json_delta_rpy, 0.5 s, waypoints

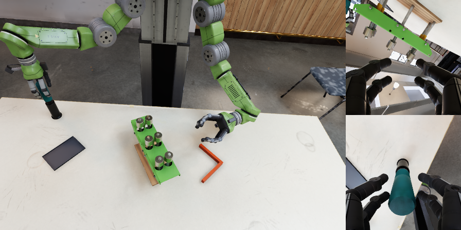R 285 -512 931, -1 1 -100, -94 -34 0, 51, tips 18 -34 147, 18 34 146, -18 34 147, -18 -34 146. L 457 185 916, 50 -87 0, 75 43 -50, 42, tips 18 29 147, 18 -29 147, -18 -29 146, -18 29 147. Base. Camera 970 25 1591, -66 4 -75, -2 100 7

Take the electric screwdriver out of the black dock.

{"right": {"position": {"x": 1.1, "y": -1.1, "z": -43.8}, "rotation": {"roll": -0.4, "pitch": -0.3, "yaw": 0.0}, "thumb": {"thumb_x": 0.0, "thumb_y": -0.2, "thumb_z": 0.0}, "index": {"index_x": 0.0, "index_y": 0.4, "index_z": 0.0}, "middle": {"middle_x": 0.0, "middle_y": 0.6, "middle_z": 0.1}, "ring": {"ring_x": 0.0, "ring_y": -0.6, "ring_z": 0.3}}, "left": {"position": {"x": 0.6, "y": -0.2, "z": 0.2}, "rotation": {"roll": 0.1, "pitch": 0.1, "yaw": 0.0}, "thumb": {"thumb_x": 0.0, "thumb_y": -0.8, "thumb_z": 0.3}, "index": {"index_x": 0.0, "index_y": 0.4, "index_z": 0.1}, "middle": {"middle_x": 0.0, "middle_y": -0.5, "middle_z": 0.0}, "ring": {"ring_x": 0.0, "ring_y": 0.7, "ring_z": 0.0}}, "base": {"forward": 0.2, "left": 0.0, "turn_left": 0.0}}
